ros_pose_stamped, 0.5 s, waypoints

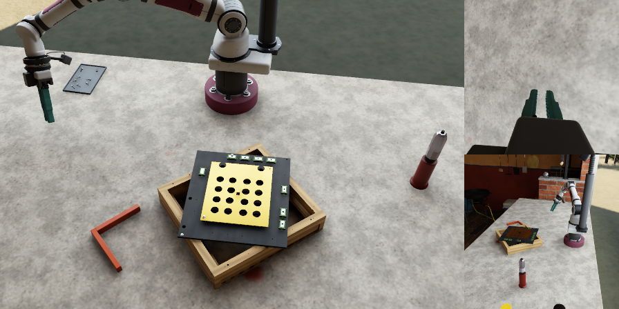R 256 -486 80, 40 11 -91, -60 -71 -36, 14. Camera 1135 169 966, -67 -10 -73, -15 99 0
pose: {position: {x: 0.2564, y: -0.4860, z: 0.0802}, orientation: {x: -0.909, y: 0.357, z: -0.172, w: 0.129}}
gripper: {position: 0.0140}

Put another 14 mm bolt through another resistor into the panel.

pose: {position: {x: 0.0751, y: -0.5359, z: 0.0685}, orientation: {x: -0.982, y: 0.160, z: -0.101, w: -0.013}}
